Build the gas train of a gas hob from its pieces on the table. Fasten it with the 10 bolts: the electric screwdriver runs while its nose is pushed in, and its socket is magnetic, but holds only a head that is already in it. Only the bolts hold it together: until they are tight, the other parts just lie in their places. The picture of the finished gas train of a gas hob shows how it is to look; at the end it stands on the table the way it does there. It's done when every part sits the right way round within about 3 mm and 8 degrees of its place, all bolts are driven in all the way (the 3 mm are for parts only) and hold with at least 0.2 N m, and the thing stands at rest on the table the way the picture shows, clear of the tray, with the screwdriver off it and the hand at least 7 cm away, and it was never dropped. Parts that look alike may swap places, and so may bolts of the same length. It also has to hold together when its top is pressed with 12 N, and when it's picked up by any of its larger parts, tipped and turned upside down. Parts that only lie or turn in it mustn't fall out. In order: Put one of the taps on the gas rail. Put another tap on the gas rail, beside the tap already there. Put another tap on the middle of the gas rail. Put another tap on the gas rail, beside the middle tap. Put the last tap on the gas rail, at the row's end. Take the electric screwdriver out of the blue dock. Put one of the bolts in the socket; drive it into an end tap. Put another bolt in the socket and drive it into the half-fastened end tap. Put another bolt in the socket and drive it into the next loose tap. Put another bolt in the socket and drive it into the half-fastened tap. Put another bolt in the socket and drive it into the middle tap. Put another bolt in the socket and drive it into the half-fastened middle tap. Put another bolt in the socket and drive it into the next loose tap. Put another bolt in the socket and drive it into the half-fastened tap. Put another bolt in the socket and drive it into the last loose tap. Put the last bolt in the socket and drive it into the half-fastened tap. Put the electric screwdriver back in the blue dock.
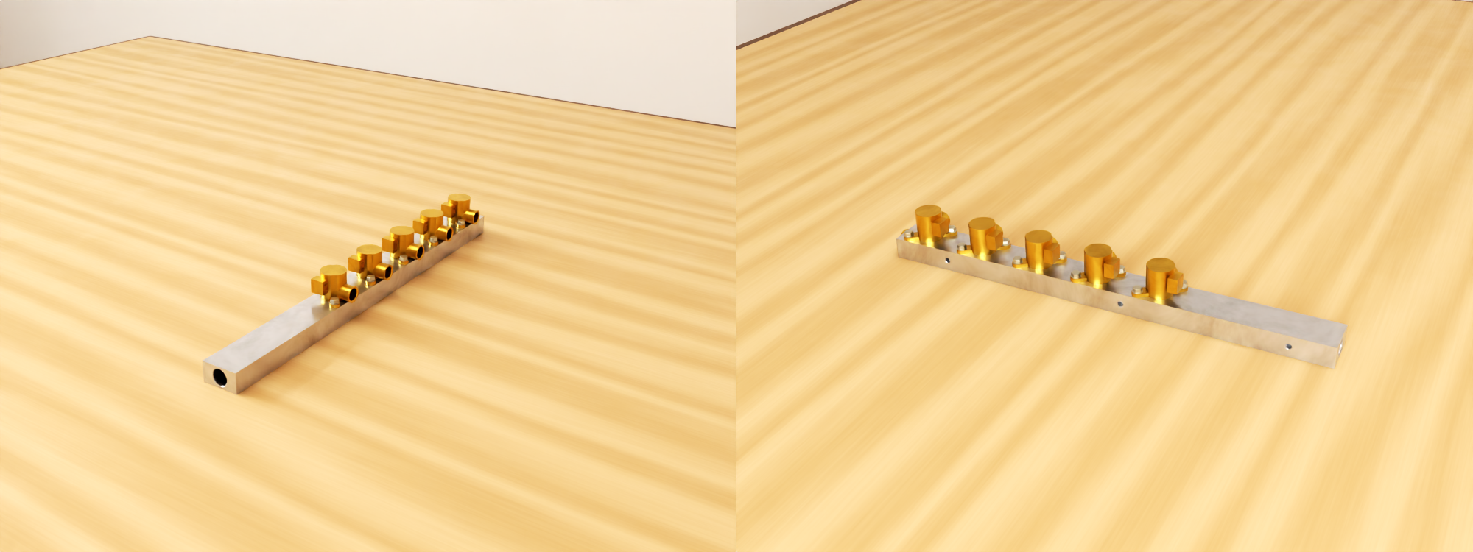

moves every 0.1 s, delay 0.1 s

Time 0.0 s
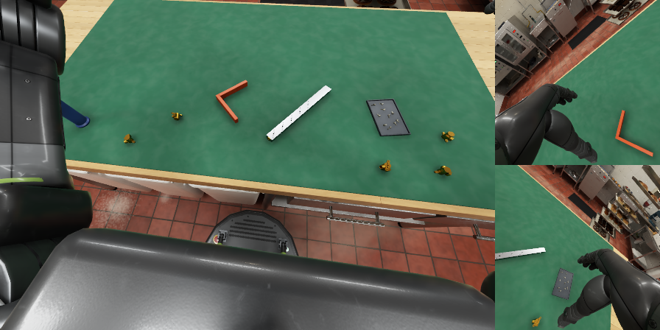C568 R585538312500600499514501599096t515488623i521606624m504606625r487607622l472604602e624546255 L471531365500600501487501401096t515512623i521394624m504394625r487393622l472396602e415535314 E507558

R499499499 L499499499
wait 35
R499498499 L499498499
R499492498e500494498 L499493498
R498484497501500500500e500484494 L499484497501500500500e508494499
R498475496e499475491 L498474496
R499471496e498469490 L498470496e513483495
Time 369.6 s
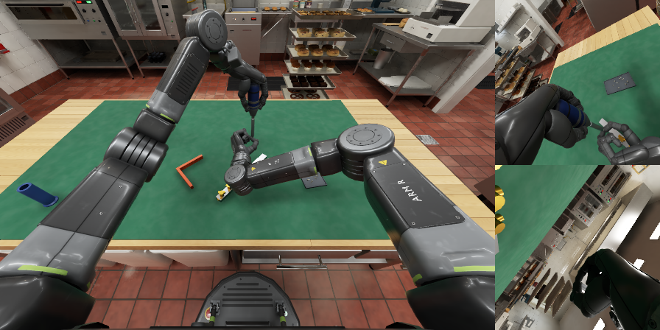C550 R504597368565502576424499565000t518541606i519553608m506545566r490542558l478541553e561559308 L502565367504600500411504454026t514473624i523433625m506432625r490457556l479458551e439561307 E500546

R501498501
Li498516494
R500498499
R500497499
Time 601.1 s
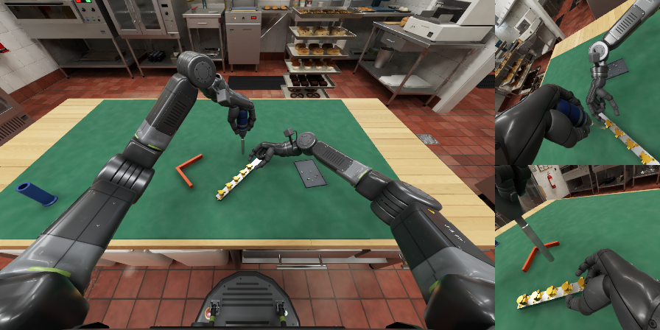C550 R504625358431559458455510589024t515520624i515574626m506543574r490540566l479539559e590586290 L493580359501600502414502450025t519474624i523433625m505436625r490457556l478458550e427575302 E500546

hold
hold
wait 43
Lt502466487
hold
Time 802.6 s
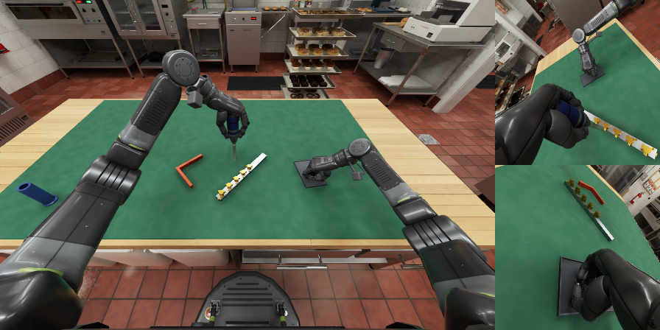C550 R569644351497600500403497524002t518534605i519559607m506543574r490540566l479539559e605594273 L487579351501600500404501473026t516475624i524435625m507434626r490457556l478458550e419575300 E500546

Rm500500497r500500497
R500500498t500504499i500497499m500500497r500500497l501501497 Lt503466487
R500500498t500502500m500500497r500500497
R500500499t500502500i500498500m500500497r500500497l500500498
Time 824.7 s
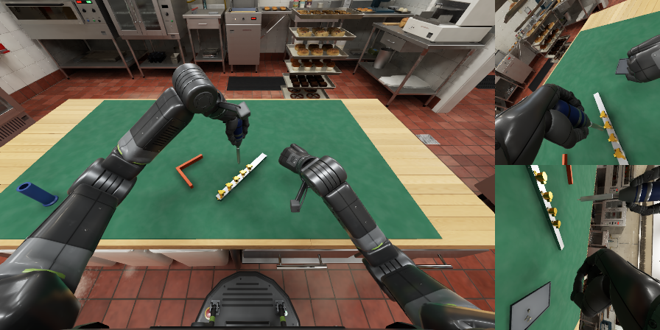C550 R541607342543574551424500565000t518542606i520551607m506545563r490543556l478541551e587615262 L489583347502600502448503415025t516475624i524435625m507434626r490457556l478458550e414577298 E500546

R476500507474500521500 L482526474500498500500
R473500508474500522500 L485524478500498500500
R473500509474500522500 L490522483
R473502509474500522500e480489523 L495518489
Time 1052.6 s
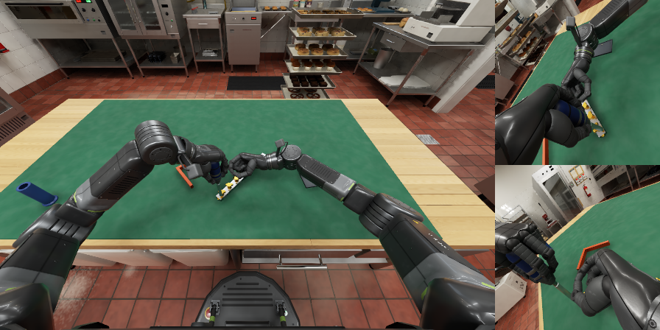C549 R488616338429531437434501575000t518543607i519551608m507545564r489543557l478542552e590597291 L477604329503600499430502428023t523474624i524436625m506436624r490457556l478458550e398592280 E500546

Lt497467487i497515495m500515494
L501500500
L501501502
L501504502
L501506500
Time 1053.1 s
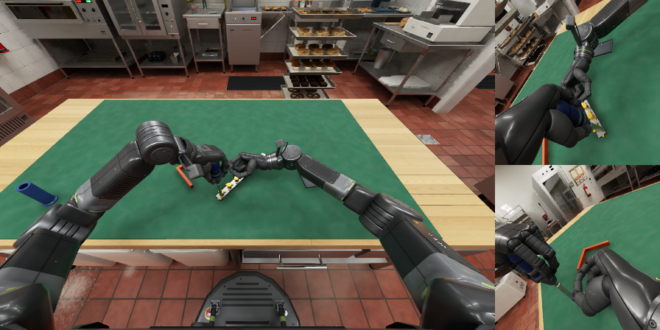C549 R488616338429531437434501575000t518543607i519551608m507545564r489543557l478542552e590597291 L477604330503600499430502428023t522474624i524436625m506435625r490457556l478458550e398593280 E500546

L501508499
L500506500
L499503500
L497501500
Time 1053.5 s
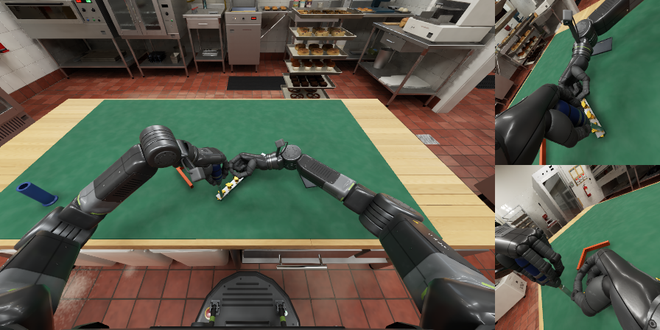C549 R488616338429531437434501575000t518543607i519551608m507545564r489543557l478542552e590597291 L477607330503600499430502428023t522474624i524436625m506435625r490457556l478458550e398594279 E500546

L497499500
L497499500
hold
L500499499
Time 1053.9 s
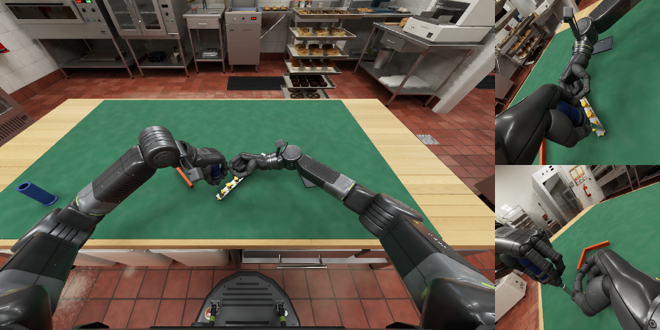C549 R488616338429531437434501575000t518543607i519551608m507545564r489543557l478542552e589597291 L476608330503600499430502428023t522474624i524436625m507435625r490457556l478458550e397594278 E500546

hold
L502498499
L504498499
L504498498
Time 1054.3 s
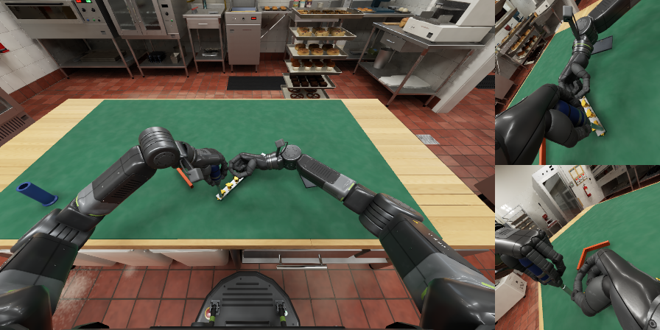C549 R488616338429531437434501575000t518543607i519551608m507545564r489543557l478542552e590597291 L477608330503600499430502428023t522474624i524436625m507435625r490457556l478458550e398594278 E500546

L502498498
L499498499
L498499500
hold
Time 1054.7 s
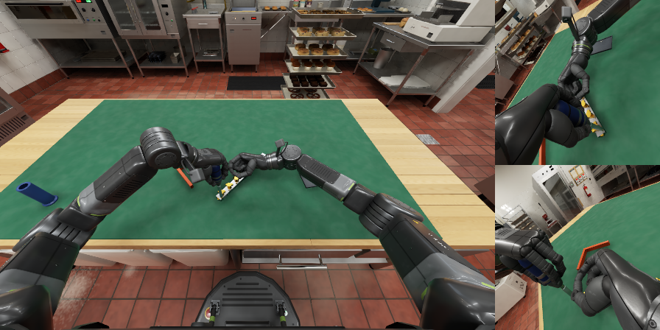C549 R488616338429531437434501575000t518543607i519551608m507545564r489543557l478542552e590597291 L477609330503600499430502428023t521474624i524436625m507435625r490457556l478458550e398594278 E500546

L500499499
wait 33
Rt502512493i503488493l501499500
Rt502507500i500497504m500500502r500499501
Rt499487515i496520518m500501503r500499502l501499501
Rt498461518i494545517m500500505r500499504
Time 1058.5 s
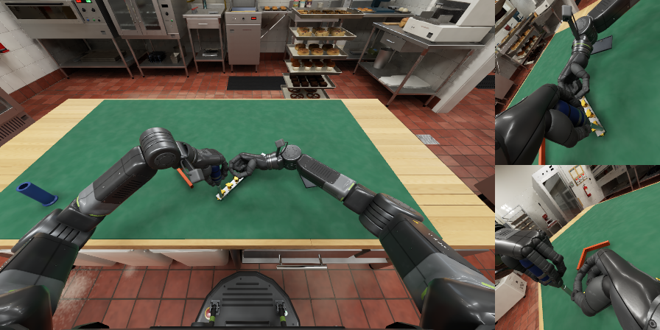C549 R488616338429531437434501575000t517542610i519551611m507544565r490542558l478541552e590597291 L477609330503600499430502428023t521474624i524436625m507435625r490457556l478458550e397594278 E500546

Rt497448512i496549509m499499507l501499505
Rt498459502i500532499m499499507r501497504l500499504
Ri502514497r501498504
Rt500493498r500499504l500500502
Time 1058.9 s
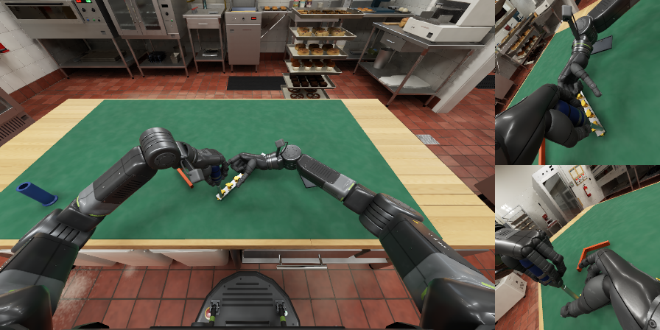C549 R488616338429531437434501575062t515495625i514600625m506544572r490541562l479540556e590597291 L477609330503600499430502428023t521474624i524436625m507435625r490457556l478458550e397594278 E500546

Rt500497499
Ri500503499l500500502
hold
hold
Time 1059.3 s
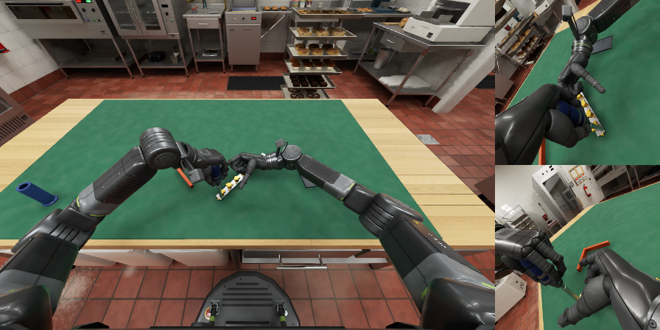C549 R488616338429531437434501575070t515488623i515603625m506544574r490540565l479540558e590597291 L477609330503600499430502428023t521474624i524436625m507435625r490457556l478458550e397594278 E500546

hold
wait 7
Rt500505501i500499500
Rt500512502i499494502
R499499498t500516501i500489501
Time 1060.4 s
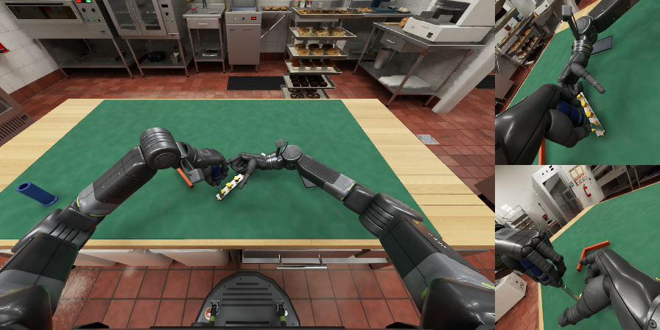C549 R488616338429531437434501575065t515493624i515602625m506544574r490540566l478540559e590597291 L477609330503600499430502428023t521474624i524436625m507435625r490457556l478458550e397594278 E500546

R498499497t500513500i500488500
R496499497t500510500i500490500
R495499496t500511500i500490500
R494499496t500509500i500488500
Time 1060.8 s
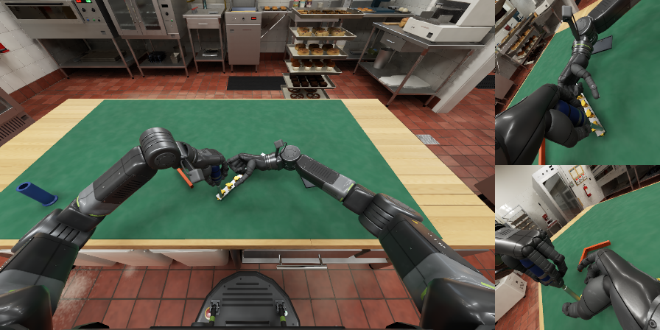C549 R486616337429531437434501575042t515509625i515588626m506544574r490540566l478540559e589597291 L477609330503600499430502428023t521474624i524436625m507435625r490457556l478458550e397594278 E500546

R494499495i500489500
R494499495t500503500i500490500
R494499495t500502500i500495500
R493499495t500502500i500497500
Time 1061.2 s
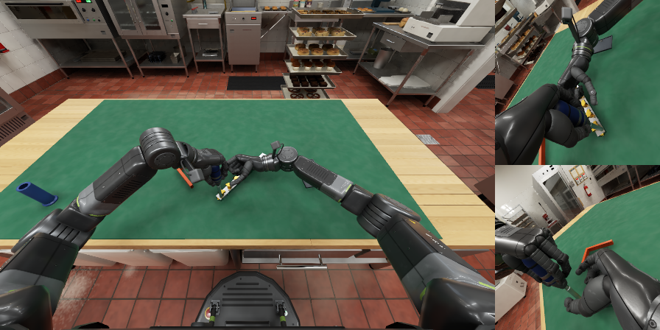C549 R484616335429531437434501575030t515515624i515576626m506544574r490540566l478540559e588597291 L477609330503600499430502428023t521474624i524436625m507435625r490457556l478458550e397594278 E500546

R491499493t500503500
R489498490t500504500
R489497489t500506499i500493499
R490497490t501515497i501484496m500500497r500501498l501500498 L501498499
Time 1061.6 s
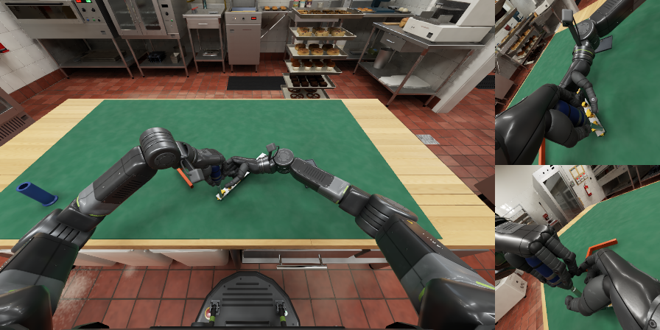C549 R479616332429531437434501575024t515519624i515573625m506544574r490540566l478540559e587598291 L477609330503600499430502428023t521474624i524436625m507435625r490457556l478458550e397594278 E500546

R493498492t500501500i499500500m500499500r500500499l501500500
R495498495m500500501r500500501l500500501
Ri499510502
Rt500499500i500500501
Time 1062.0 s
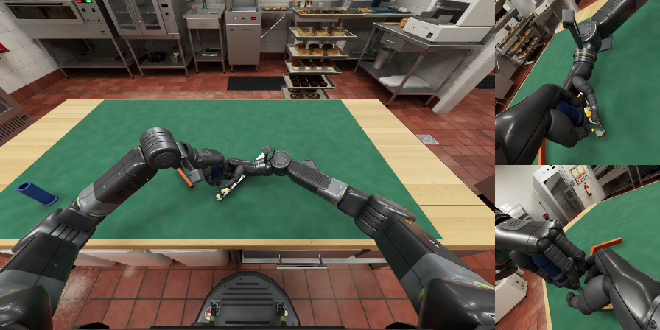C549 R477616330429531437434501575022t515521624i515573625m506544574r490540566l478539559e587598291 L477609330503600499430502428023t521474624i524436625m507435625r490457556l478458550e398594278 E500546

Rt500505500i500494500
hold
Ri500493499
Rt500504500i500494499
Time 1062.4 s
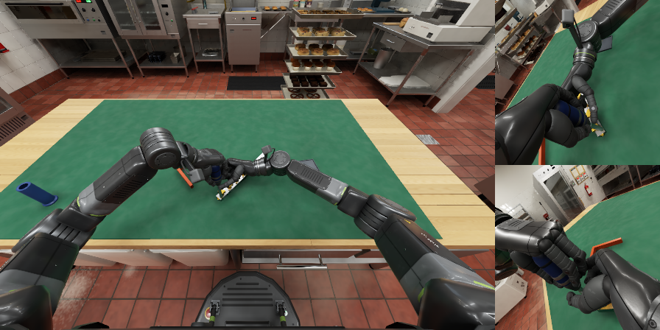C549 R477616330429531437434501575015t515526624i515567626m506544574r490540566l478540559e587598291 L477609330503600499430502428023t521474624i524436625m507435625r490457556l478458550e398594278 E500546

Ri500494500
Rt500503500
Rt500504500i500501500
Rt500508498i501492497r500500499
Rt502520493i504480492m500500497r500500497l501500498
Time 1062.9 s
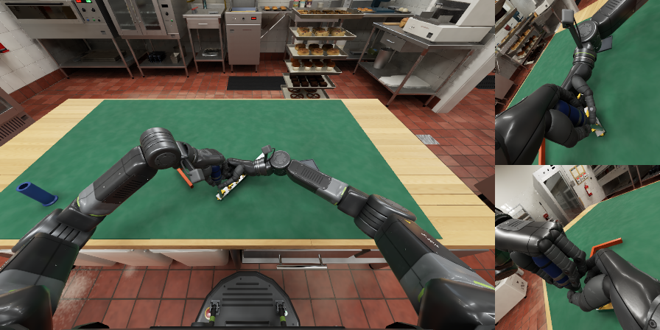C549 R477616330429531437434501575011t515528624i515564626m506544574r490540566l478540559e587598291 L477609330503600499430502428023t521474624i524436625m507435625r490457556l478458550e398594278 E500546

Rt504530487i506469486
Rt504530487i506469486m500500497r500500497l501500497
Rt503530487m500500497r500500497 L500499499
Ri506470486m500500497l501500498
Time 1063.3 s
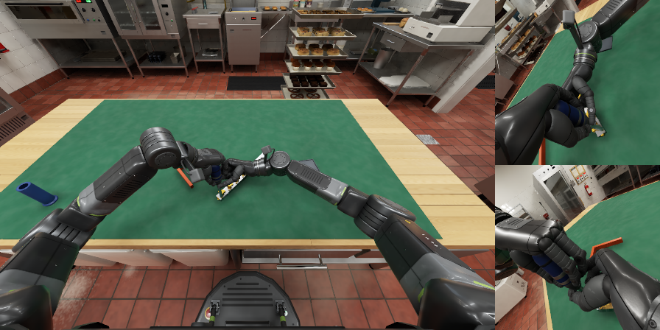C549 R477616330429531437434501575006t515531623i515561625m506544571r490540562l479540556e587598291 L477609330503600499430502428023t521474624i524436625m507435625r490457556l478458550e398594278 E500546

Rm500500497r500500497l500500498
Rm500500497l500500498
Rm500500497r500501497l500500498
Rm500500497r500501497l500501498
